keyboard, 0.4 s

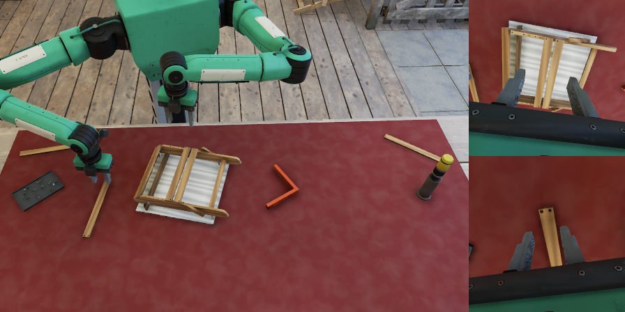R -447 1090 793, 0 100 1, 99 0 -11, 38. L -164 892 880, 0 100 1, 98 0 -20, 60. Base. Camera 1136, 1 77 64, 100 -1 0

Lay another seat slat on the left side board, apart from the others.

R> f28 s17
